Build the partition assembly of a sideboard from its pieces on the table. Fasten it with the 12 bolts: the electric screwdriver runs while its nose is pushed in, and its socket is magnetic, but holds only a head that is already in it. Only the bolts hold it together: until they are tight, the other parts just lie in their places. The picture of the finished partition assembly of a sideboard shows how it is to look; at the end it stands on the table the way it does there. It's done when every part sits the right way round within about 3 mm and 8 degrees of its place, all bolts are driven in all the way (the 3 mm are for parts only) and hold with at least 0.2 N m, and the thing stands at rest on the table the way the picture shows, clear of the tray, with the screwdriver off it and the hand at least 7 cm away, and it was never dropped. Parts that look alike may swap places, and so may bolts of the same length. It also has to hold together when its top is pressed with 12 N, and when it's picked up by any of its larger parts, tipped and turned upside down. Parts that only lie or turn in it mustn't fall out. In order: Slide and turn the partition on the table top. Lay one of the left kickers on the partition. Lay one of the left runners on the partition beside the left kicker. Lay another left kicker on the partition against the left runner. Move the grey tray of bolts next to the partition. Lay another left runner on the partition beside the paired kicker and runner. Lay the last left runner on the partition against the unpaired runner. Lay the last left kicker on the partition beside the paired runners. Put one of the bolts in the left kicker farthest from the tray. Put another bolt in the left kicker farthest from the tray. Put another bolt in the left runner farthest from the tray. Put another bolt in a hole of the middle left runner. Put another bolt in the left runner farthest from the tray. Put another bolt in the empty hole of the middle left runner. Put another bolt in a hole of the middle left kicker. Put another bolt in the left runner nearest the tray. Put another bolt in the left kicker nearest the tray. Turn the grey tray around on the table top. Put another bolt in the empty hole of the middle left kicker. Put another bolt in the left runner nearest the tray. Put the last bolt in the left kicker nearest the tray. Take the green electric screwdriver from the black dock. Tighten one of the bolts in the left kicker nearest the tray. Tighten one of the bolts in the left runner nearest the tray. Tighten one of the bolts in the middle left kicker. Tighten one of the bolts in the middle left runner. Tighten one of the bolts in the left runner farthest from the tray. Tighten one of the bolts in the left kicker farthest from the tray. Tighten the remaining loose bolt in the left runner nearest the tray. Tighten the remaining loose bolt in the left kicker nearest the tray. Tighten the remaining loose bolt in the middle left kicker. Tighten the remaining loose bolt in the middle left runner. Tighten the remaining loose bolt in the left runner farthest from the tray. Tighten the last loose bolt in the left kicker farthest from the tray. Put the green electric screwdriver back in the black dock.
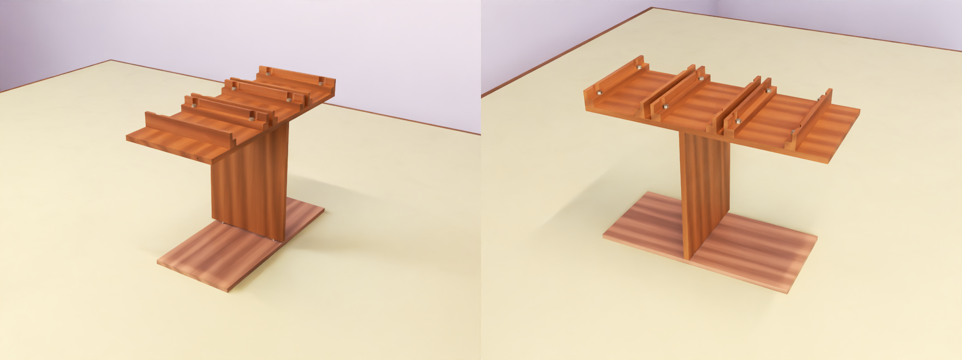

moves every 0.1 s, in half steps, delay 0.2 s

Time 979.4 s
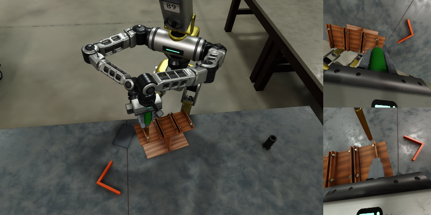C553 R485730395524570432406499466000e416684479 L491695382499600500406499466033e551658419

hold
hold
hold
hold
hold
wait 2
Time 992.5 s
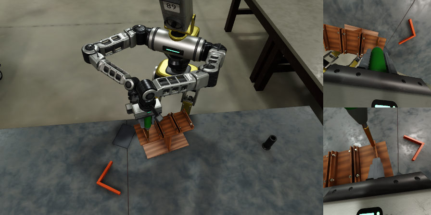C553 R485730395524570432406499466000e416684479 L491703383499600500406499466033e554662416

hold
hold
hold
L497508499
L497510499
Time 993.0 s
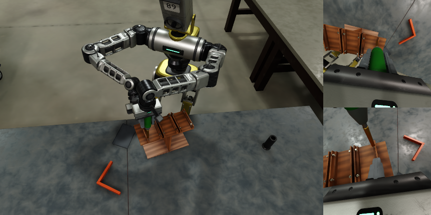C553 R485730395524570432406499466000e416684479 L491704383499600500406499466033e554662416

hold
L497512499
L500512500
L500512500
L500512500
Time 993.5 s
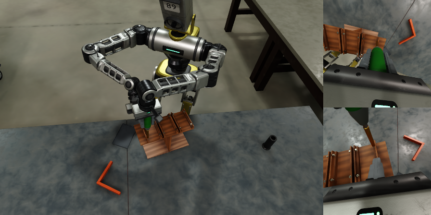C553 R485730395524570432406499466000e416684479 L491704383499600500406499466033e553662416

hold
hold
hold
hold
hold
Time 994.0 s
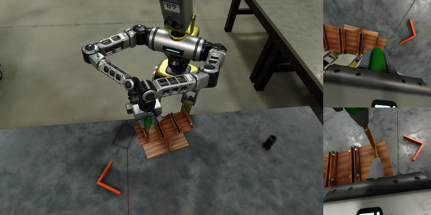C553 R485730395524570432406499466000e416684479 L491705383499600499406499466033e554662416

hold
hold
hold
hold
hold
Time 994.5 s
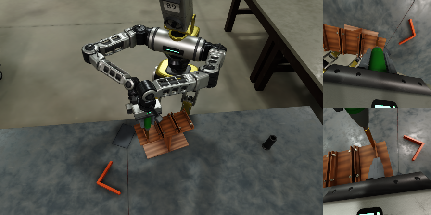C553 R485730395524570433406499466000e416684479 L491705383499600500406499466033e554662416

hold
hold
hold
hold
hold
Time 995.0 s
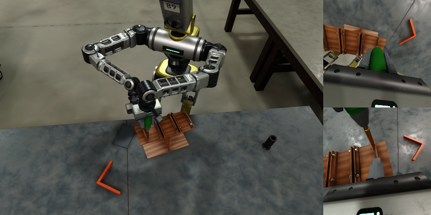C553 R485730395524570432406499466000e416684479 L491705383499600500406499466033e554662416

hold
hold
hold
hold
hold
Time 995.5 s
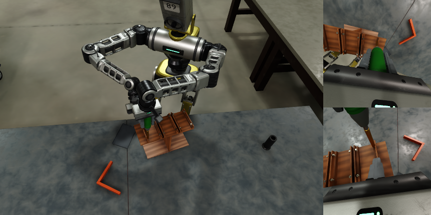C553 R485730395524570433406499466000e416684479 L491705383499600500406499466033e554662416

hold
hold
hold
hold
hold
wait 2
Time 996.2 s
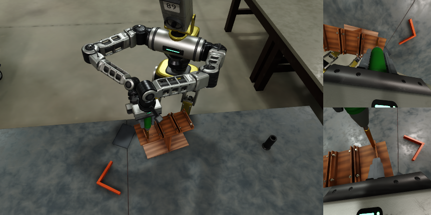C553 R485730395524570433406499466000e416684479 L491705383499600500406499466033e554662416

hold
hold
hold
hold
hold
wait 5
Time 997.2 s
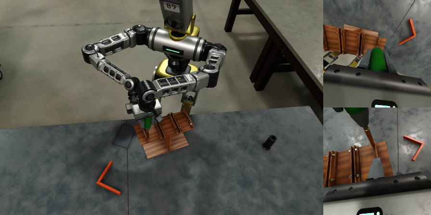C553 R485730395524570433406499466000e416684479 L491705383499600500406499466033e554662416

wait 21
L500508500
L500510500
L499510498
hold
L499510498
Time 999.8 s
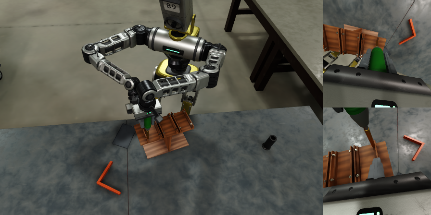C553 R485730395524570433406499466000e416684479 L491705383499600499406499466033e554662416

hold
hold
L498510496
hold
L499510498
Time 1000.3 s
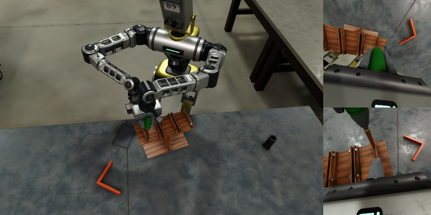C553 R485730395524570433406499466000e416684479 L491705383499600500406499466033e554663416

hold
L499510498
hold
hold
L497510499
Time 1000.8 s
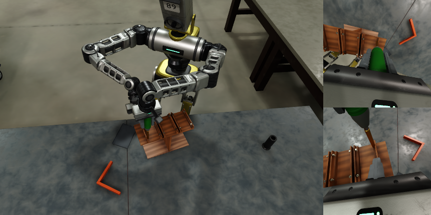C553 R485730395524570433406499466000e416684479 L491705383499600500406499466033e554663416

hold
L497512499
hold
hold
hold
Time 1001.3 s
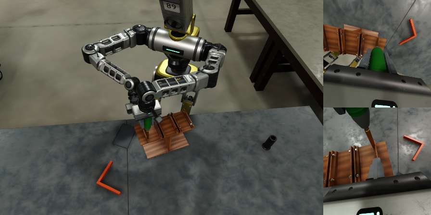C553 R485730395524570433406499466000e416684478 L491706383500600500406500466033e554663416

hold
hold
L499512498
hold
hold
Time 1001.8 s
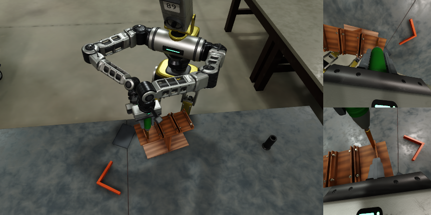C553 R485730395524570433406499466000e416684479 L491706383500600500406500466033e554663416

hold
L499510498
hold
hold
hold
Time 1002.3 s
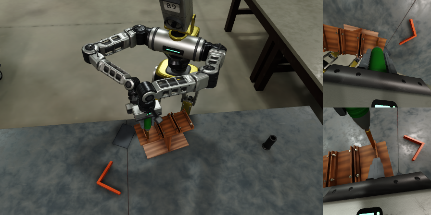C553 R485730395524570433406500466000e416684478 L491706383499600500406499465033e554663416

L497512499
hold
hold
hold
hold
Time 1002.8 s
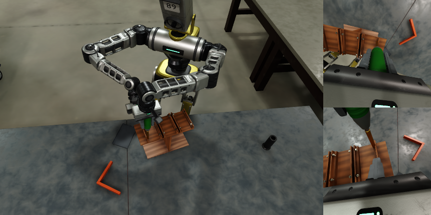C553 R485730395524570433406500466000e416684479 L491706383500600500406499466033e554663416

hold
hold
hold
hold
hold
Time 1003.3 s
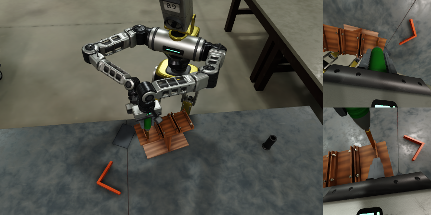C553 R485730395524570433406500466000e416684478 L491706383500600500406499466033e554663416

hold
hold
hold
hold
hold
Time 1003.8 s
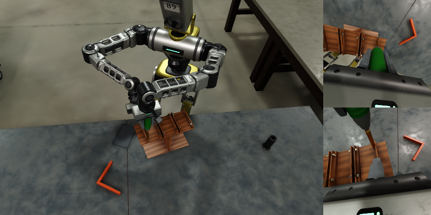C553 R485730395524570433406500466000e416684478 L491706383500600500406499466033e554663416

hold
hold
hold
hold
hold
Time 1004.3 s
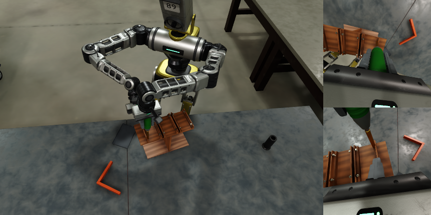C553 R485730395524570433406500466000e416684478 L491706383500600500406499466033e554663416

hold
hold
hold
hold
hold
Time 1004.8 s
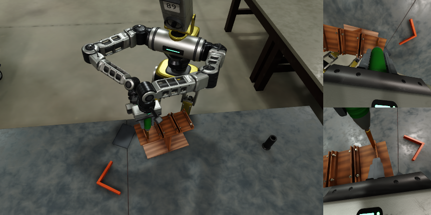C553 R485730395524570433406500466000e416684478 L491706383500600500406499466033e554663416

hold
hold
hold
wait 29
L497504499
L499494498
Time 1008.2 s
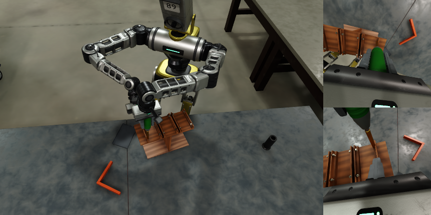C553 R485730395524570433406499466000e416684478 L491706383500600500406499466033e554663416

L499476498
L500456500
R498508501503500501500 L509448505
R497504499 L524460509
R497494499 L543476513
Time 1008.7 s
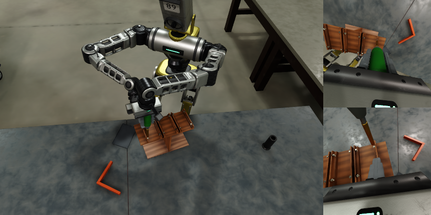C553 R485730395524570433406500466000e416684478 L491699383499600500406499466033e552661417

R499482498 L560488520e577482486
R513478505 L554494521
R531484514 L537496518
R547492520 L518498511
R565500525500498500500e526494470 L506500504
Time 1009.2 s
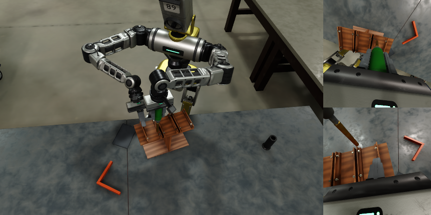C553 R487726396524571433406500466000e417683478 L503695387499600500406499466033e567656415

R565508525
R552512522
R532516516
R515520508
R504518503 L500500500
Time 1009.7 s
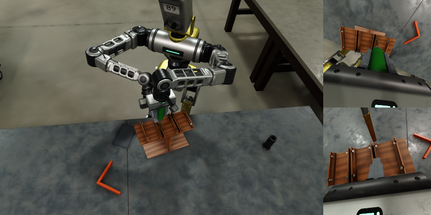C553 R502727402525570434406500465000e423682471 L505695388499600500406500466033e570657415

R500514500
R500512500
R500514500
hold
hold
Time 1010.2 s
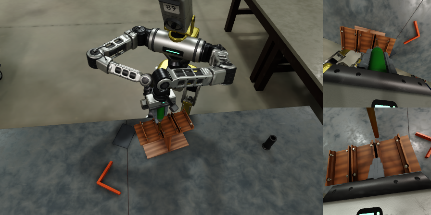C553 R503730403525570433406500465000e424685470 L505695388499600500406499466033e570656415

hold
hold
hold
hold
hold
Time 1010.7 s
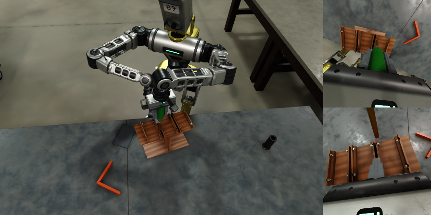C553 R503730403525570433406500465000e424685470 L505695388499600500406499466033e570657415

hold
hold
hold
hold
hold
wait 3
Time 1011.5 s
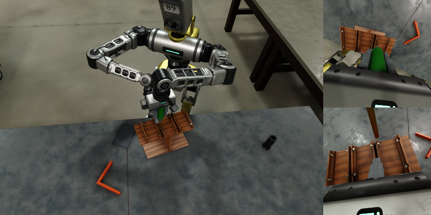C553 R503730403525570433406500465000e424685470 L505695388499600500406499466033e570657415

hold
hold
hold
hold
hold
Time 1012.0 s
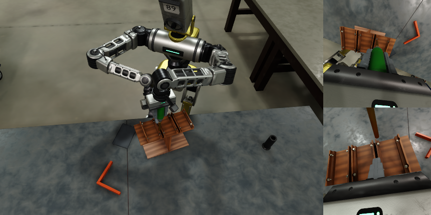C553 R503730402525570433406500465000e424685470 L505695388499600500406499466033e570657415

hold
hold
hold
hold
hold
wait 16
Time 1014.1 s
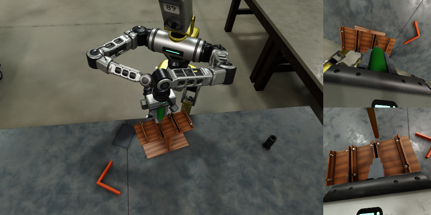C553 R503730402525569433406500465000e424685470 L505695388499600500406499466033e570657415

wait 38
L500498500
L501490497
L501480497
L501476497
L502478499
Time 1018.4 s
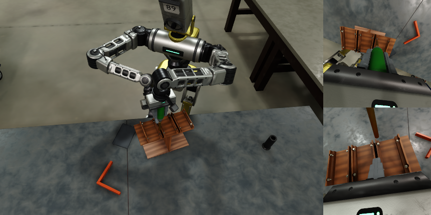C553 R503730402525569433406500465000e424685470 L505694388499600500406500466033e570656415

L502486499
hold
hold
hold
hold
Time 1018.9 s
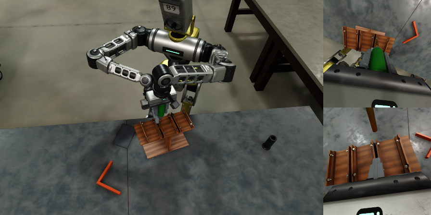C553 R503730402525569433406500465000e424685470 L505690388499600500406499466033e569654416

hold
hold
hold
hold
hold
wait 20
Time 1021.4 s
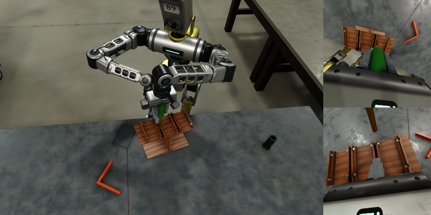C553 R503730402525569433406500465000e424685470 L505690388499600500406499466033e569654416

hold
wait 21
L499500498
L499506498
L499512498
L498522496
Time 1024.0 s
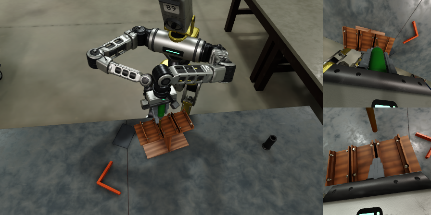C553 R503730402525569433406500465000e424685470 L505690388499600500406499466033e569655416

L498530496
L499534498
L500532500
L500528500
L502522499
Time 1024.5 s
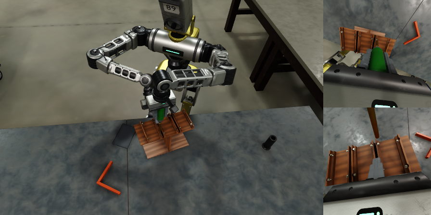C553 R503730402525569433406500465000e424685470 L505697388499600500406499466033e570657414

L501516497
L501512497
L499510498
L500508500
L500508500
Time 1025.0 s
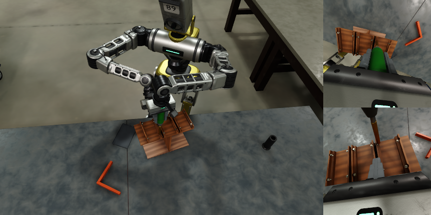C553 R503730402525569433406500465000e424685470 L505703388499600500406499466033e571660413

hold
hold
L500506500
hold
hold
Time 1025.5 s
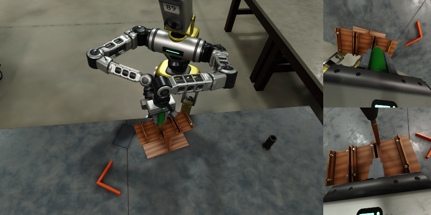C553 R503730402525569432406500465000e424685470 L505703388499600500406499466033e572660413

hold
hold
L499508498
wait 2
L499508498
L501510497
hold
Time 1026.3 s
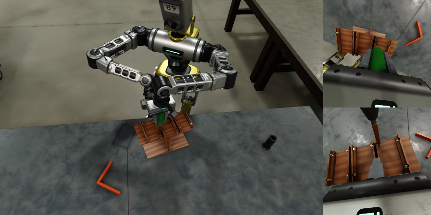C553 R503730402525569432406500465000e424685470 L505704388499600500406499466033e572661413

hold
L502510495
L500512496
hold
hold
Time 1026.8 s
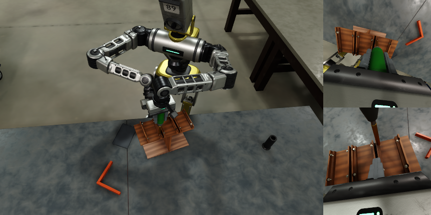C553 R503730403525569432406499465000e424685470 L505704388499600501406500466033e571661413

hold
L499510498
hold
hold
hold
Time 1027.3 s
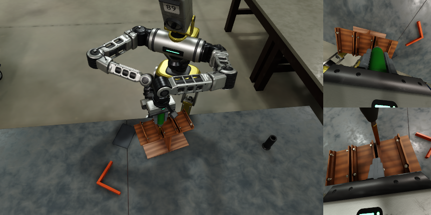C553 R503730403525569433406499465000e424685470 L505704388500600500406500466033e572661413

hold
hold
hold
hold
hold
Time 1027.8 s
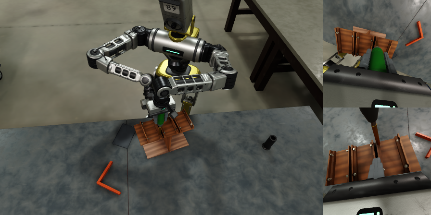C553 R503730403525569433406500465000e424685470 L505704388500600500406500466033e572661413

hold
hold
hold
hold
hold
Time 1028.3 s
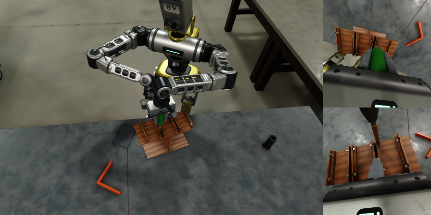C553 R503730403525569433406500465000e424685470 L505705388500600500406500466033e572661413

hold
hold
hold
hold
hold
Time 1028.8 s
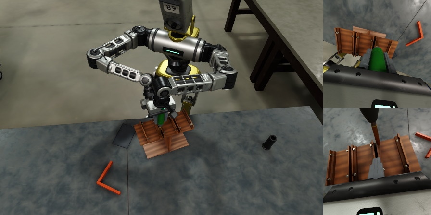C553 R503730403525569433406500465000e424685470 L505705388500600500406500466033e572661413

hold
hold
hold
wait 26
L499508498
L499510498
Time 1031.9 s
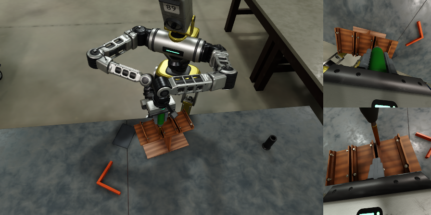C553 R503730403525569433406500465000e424685470 L505705388500600500406500466033e572661413

L500512500
L500512500
hold
hold
hold
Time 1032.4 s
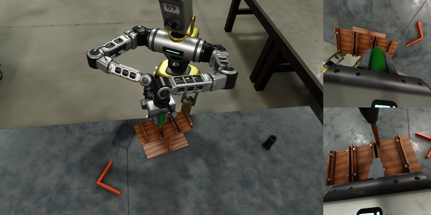C553 R503730403525569433406500465000e424685470 L505705388499600500406499466033e572661412

hold
L498512501
hold
hold
L499510498
